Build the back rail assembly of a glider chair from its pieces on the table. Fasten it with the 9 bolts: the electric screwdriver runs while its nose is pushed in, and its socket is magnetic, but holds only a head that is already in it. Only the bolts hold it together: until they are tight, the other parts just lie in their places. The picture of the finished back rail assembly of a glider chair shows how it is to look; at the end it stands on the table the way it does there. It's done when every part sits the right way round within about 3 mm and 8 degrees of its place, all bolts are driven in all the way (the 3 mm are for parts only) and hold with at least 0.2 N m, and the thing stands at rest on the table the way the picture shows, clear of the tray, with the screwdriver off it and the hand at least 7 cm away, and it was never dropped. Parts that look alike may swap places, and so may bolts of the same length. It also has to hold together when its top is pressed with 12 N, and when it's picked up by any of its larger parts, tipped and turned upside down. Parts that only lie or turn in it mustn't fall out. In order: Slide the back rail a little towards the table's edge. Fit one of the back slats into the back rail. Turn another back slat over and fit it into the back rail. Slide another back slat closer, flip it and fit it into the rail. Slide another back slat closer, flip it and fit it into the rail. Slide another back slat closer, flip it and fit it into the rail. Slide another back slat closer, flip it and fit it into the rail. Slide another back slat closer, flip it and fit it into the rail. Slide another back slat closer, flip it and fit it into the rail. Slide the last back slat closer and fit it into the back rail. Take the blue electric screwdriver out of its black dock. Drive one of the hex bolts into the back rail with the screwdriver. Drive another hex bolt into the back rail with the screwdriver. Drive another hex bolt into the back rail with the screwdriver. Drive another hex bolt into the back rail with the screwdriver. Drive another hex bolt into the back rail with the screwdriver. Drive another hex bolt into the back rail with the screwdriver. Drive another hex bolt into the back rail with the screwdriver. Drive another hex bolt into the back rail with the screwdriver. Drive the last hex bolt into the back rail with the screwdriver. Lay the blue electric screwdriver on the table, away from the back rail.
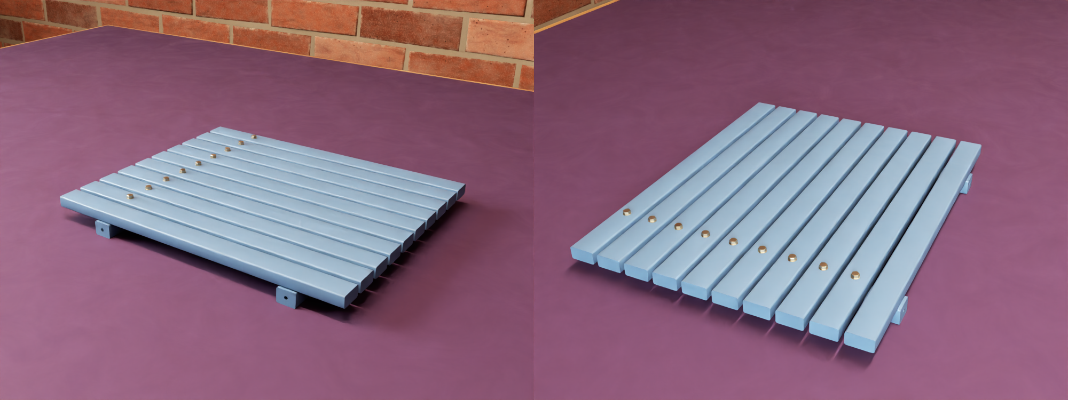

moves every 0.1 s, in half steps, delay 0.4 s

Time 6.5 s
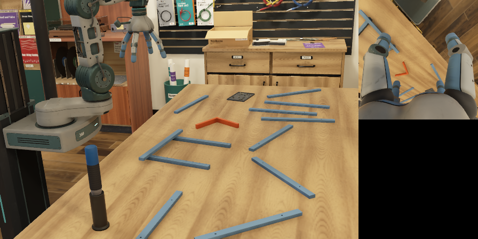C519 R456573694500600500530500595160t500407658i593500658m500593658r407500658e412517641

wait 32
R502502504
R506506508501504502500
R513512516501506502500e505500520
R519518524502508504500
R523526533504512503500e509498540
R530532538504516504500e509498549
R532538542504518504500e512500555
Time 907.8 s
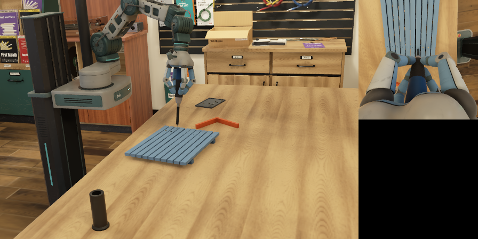C519 R492608671490597478466518593024t500478655i520500656m500521655r478500655e449524731

Rt499518491i471502482m494467479r535502476
R499500498t499518491i471502481m494467478r535502476
R498504494t499518491i471502482m495467478r535502476
R497506490t499518491i471502481m495467478r535502476
R497508490501500502500t499518491i471502482m495467478r535502476
R500508494t499518491i471502481m495467478r535502476
R501506497t499518491i471502481m495467478r535502476
R500504500t499518491i471502481m495467478r535502476
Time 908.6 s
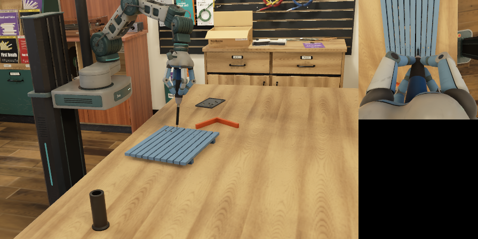C519 R492608670490597478466518592024t500478655i520500655m500521655r478500655e449524730

R498502501t499518491i471502482m495467478r535502476
R501502502t499518491i471502482m495467478r535502476
R501500504t499518491i471502482m495467478r535502476
R501498502504500499500t499518491i471502481m495467478r535502476
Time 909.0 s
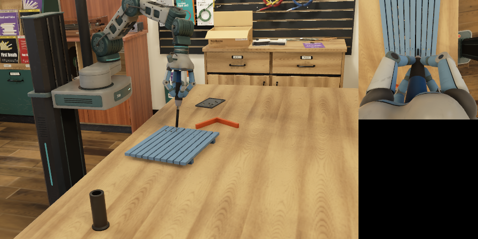C519 R492610669489597478466517593024t500478655i520500655m500521655r478500655e450525729

R498496492509500495500t499518491i471502481m495467478r535502476
R492494482515500493500t499518491i471502481m495467478r535502476
R485494473518500492500t499518491i471502482m495467478r535502476
R484496471520500489500t499518491i471502482m495467478r535502476
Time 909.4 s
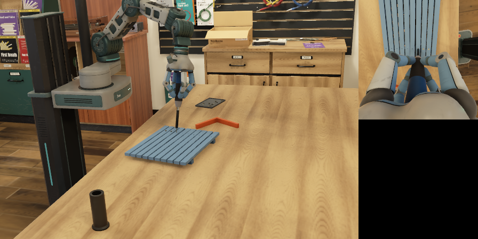C519 R492611669489597478466517593024t500478655i520500655m500521655r478500655e450525729

R487498473518500490500t499518491i471502481m495467478r535502476
R488498476515500493500t499518491i471502482m495467478r535502476
R491500480511500494500t499518491i471502482m495467478r535502476
R493500483509502495500t499518491i471502481m495467478r535502476
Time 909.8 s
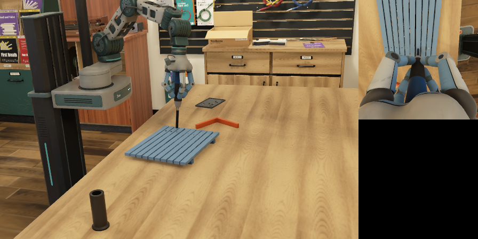C519 R491611666493599487467510594024t500478655i520500655m500521655r478500655e449525725

Rt499518491i471502481m495467478r535502476
Rt499518491i471502481m495467478r535502476
Rt499518491i471502481m495467478r535502476
Rt499518491i471502481m495467478r535502476
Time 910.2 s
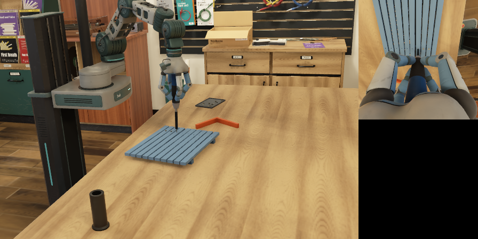C519 R489611662498600497467502594024t500478655i520500655m500521655r478500655e447525718

Rt499518491i471502481m495467478r535502476
Rt499518491i471502481m495467478r535502476
Rt499518491i471502481m495467478r535502476
Rt499518491i471502481m495467478r535502476
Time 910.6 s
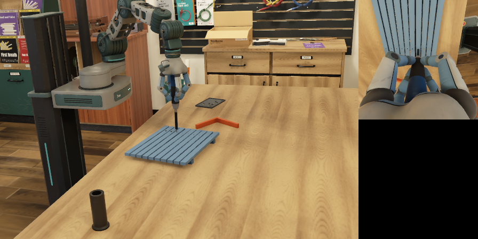C519 R488611661499600500468500595024t500478655i520500655m500521655r478500655e447526716

Rt499518491i471502481m495467478r535502476
Rt499518491i471502481m495467478r535502476
R498502501t499518491i471502481m495467478r535502476
R498506501t499518491i471502481m495467478r535502476
R500506500t499518491i471502481m495467478r535502476
Rt499518491i471502481m495467478r535502476
R500502500t499518491i471502481m495467478r535502476
R500504500t499518491i471502481m495467478r535502476
